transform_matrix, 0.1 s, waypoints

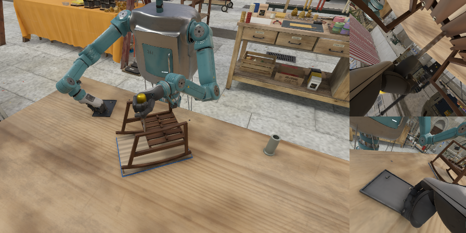R 533 -149 -2, -14 -10 -98, -33 94 -5, 0, tips 18 41 105, 19 54 106, 7 45 63. L 682 250 249, 93 36 -4, -36 93 -1, 0, tips 35 -63 103, 20 -36 70, 6 -35 69. Base. Camera 1086 590 678, -68 -34 -65, -46 89 1
right matrix: -0.934 -0.328 -0.144 0.533 -0.316 0.943 -0.102 -0.149 0.169 -0.050 -0.984 -0.002; gripper: 0.000; thumb: 0.018 0.041 0.105; index: 0.019 0.054 0.106; middle: 0.007 0.045 0.063
left matrix: -0.033 -0.361 0.932 0.682 -0.024 0.933 0.360 0.250 -0.999 -0.011 -0.039 0.249; gripper: 0.000; thumb: 0.035 -0.063 0.103; index: 0.020 -0.036 0.070; middle: 0.006 -0.035 0.069
base: 0.000 0.000 0.000

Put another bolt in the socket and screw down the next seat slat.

right matrix: -0.935 -0.320 -0.152 0.533 -0.306 0.946 -0.109 -0.149 0.178 -0.056 -0.982 0.002; thumb: 0.018 0.043 0.103; index: 0.019 0.051 0.105
left matrix: -0.028 -0.352 0.935 0.682 -0.015 0.936 0.352 0.250 -0.999 -0.004 -0.032 0.249; thumb: 0.034 -0.065 0.102; index: 0.021 -0.046 0.056; middle: 0.006 -0.047 0.059
